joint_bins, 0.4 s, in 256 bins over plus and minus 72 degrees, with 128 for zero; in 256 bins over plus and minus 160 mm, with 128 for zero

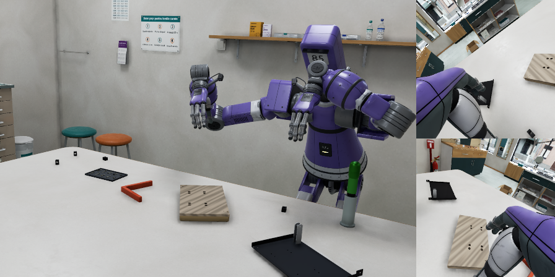R joints 55 68 24 111 95 -98 13, 431 -362 1020, -3 28 -96, 96 26 4, 96, tips 15 -12 123, 21 106 124, 4 106 125, -13 107 122. L joints 129 22 -62 119 69 -115 85, 461 12 1038, 0 0 -100, -100 0 0, 96, tips 15 12 123, 21 -106 124, 4 -106 125, -13 -107 122. Torso joints 306. Base. Camera 1768 434 1324, -84 -49 -23, -51 86 4

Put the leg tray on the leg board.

162 121 87 116 125 135 124 255 128 128 128 128 128 128 128 128 128 128 128 128 129 128 128 128 128 128 128 255 128 128 128 128 128 128 128 128 128 128 128 128 126 128 128 128
